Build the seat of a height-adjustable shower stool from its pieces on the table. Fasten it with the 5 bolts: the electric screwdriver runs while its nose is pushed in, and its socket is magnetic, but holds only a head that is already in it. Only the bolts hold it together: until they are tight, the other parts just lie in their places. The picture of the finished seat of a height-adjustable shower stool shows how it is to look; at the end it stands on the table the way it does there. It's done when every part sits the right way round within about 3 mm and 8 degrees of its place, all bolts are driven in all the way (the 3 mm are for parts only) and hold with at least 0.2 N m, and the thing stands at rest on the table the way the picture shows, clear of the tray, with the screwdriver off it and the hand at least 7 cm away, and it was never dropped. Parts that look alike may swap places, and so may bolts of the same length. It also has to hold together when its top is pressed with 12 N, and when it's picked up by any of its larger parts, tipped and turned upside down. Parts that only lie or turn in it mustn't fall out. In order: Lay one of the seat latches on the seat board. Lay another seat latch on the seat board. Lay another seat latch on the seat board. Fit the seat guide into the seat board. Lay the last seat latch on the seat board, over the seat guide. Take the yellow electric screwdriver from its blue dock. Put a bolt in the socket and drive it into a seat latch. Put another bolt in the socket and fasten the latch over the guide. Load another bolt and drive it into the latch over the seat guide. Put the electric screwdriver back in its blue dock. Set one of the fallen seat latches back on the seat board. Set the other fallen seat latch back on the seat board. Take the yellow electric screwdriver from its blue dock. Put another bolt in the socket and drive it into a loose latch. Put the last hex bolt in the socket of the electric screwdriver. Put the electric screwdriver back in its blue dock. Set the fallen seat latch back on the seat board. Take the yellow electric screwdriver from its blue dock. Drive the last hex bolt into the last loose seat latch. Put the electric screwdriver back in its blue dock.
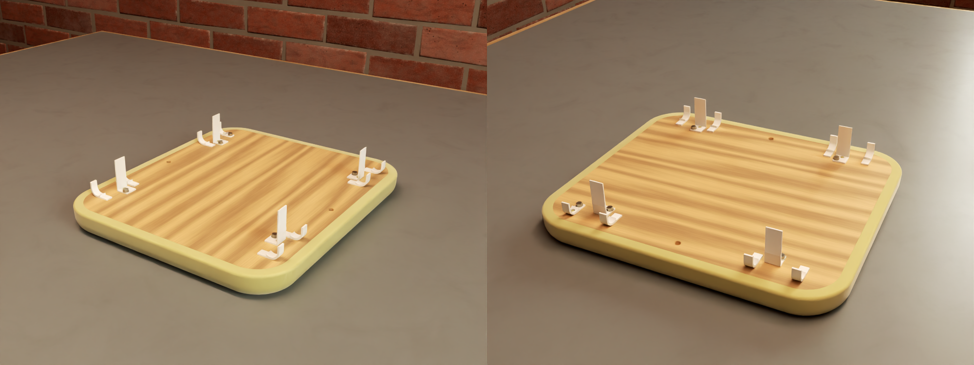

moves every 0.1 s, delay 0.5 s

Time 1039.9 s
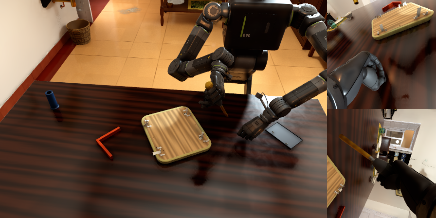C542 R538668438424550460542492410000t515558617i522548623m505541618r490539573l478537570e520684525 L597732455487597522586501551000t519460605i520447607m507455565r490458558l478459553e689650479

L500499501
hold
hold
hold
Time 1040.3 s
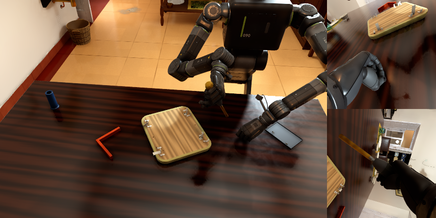C542 R538668438424550460542492410000t515558617i522548623m505541618r490539573l478537570e520684525 L597735456488597522588500547000t519460605i520447607m507455565r490458558l478459553e688653480

Lt500498500
Lt500499500i500501500
Lt500501500i500499500
Lt500502500i500498500
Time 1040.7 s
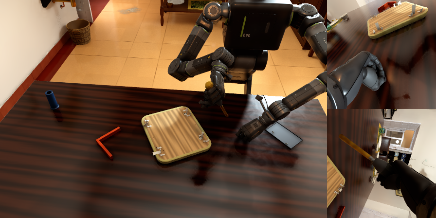C542 R538668438424550460542492410000t515558617i522548623m505541618r490539573l478537570e520684525 L597735456488597522588500547000t519460605i520447607m507455565r490458558l478459553e688654480

Lt500503500i500497500
Lt500503500i500496500m500500501r500500501l500500501
Lt499502500i499497500m500501505r500501504l500500503
Lm500501507r500501505
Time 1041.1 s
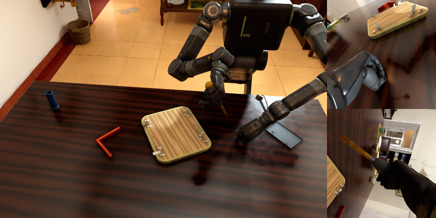C542 R538668438424550460542492410000t515558617i522548623m505541618r490539573l478537570e520684525 L597735456487597522588501547000t519460606i520447607m507455565r490458558l478459553e688654480

Lt499501501i499499501r500501505l500500503
L501498501r500501503
L501497501m499500502r500500502l500500502
L501493500m499500502r500500502l501502503
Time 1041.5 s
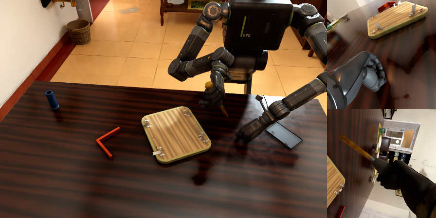C542 R538668438424550460542492410000t515558617i522548623m505541618r490539573l478537570e520684525 L597735456488597522588500547000t519463605i519443607m507456565r490458559l478459553e688654480

L501488500e501491498
L500484500m500500501l501501501
L500484501
L500490502
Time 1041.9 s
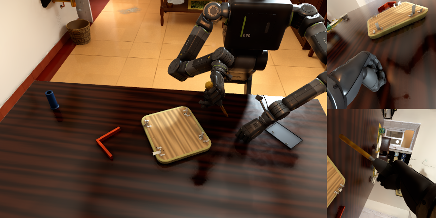C542 R538668438424550460542492410000t515558617i522548623m505541618r490539573l478537570e520684525 L597735456488597522588500547000t518465606i518442608m507457572r490460564l478459557e688654480

hold
hold
hold
hold
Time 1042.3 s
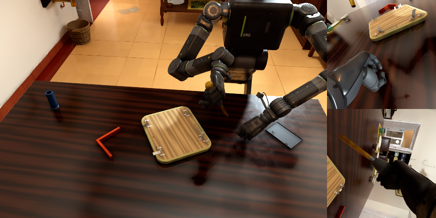C542 R538668438424550460542492410000t515558617i522548623m505541618r490539573l478537570e520684525 L597730455487597522588501547000t518465606i518442608m506457573r490460566l479461559e689651479

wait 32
Ri498490495
hold
hold
Rt503506497
hold
L501494500
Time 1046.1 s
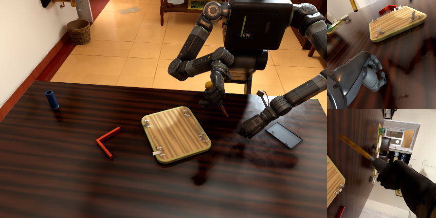C542 R538668438424550460542492410000t515558617i522548623m505541618r490539573l478537570e520684525 L597729455488597522588500547000t518465606i518442608m506457574r490460566l479461559e689649479

L501485501
L501478501
L501475501e505484497
L501477501
L501483501
L501490501
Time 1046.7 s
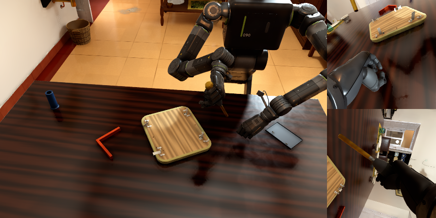C542 R538668438424550460542492410000t516558617i525546622m505541619r490539573l478537570e520684525 L597728455488597522588500547000t518465606i518442608m506457574r490460566l479461559e690649479

hold
L500498501
Rt503506497
hold
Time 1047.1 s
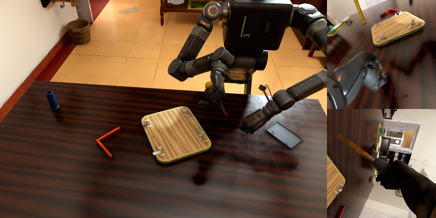C542 R538668439424550460542492410000t516558617i525546622m505541619r490539573l478537570e520684525 L597719455487597522588501547000t518465606i518442608m506457574r490460566l479461559e692643478

hold
hold
hold
B500499500
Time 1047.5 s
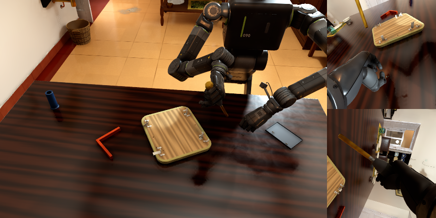C542 R538668438424550460542492410000t516558617i525546622m505541619r490539573l478537570e520684525 L597717455488597522588501547000t518465606i518442608m506457574r490460566l479461559e692642478

B500495500
B500489500
B500482500
Rt504507497 B500475500
B500470500
R498499502500499499500t503506497 B500464500
B500458500
